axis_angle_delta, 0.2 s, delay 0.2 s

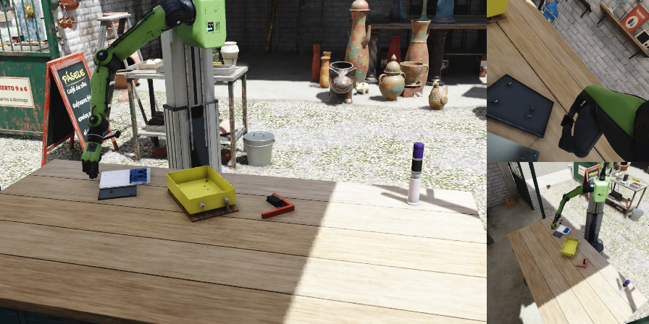R 186 -644 826, -7 -14 -99, 80 -60 3, 7, tips 17 31 107, 18 61 108, 7 45 63, -10 43 56. Base. Camera 2016 -1245 1590, -75 55 -37, 60 80 -3

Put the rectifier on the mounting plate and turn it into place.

position: -7.2 6.0 -2.0; rotation: 0.77 0.16 0.62 11.1; gripper: 0.0; thumb: 0.0 0.8 -0.4; index: 0.2 -1.0 -0.6; middle: 0.0 0.0 0.1; ring: 0.0 0.0 0.0
base: 0.0 0.0 0.0
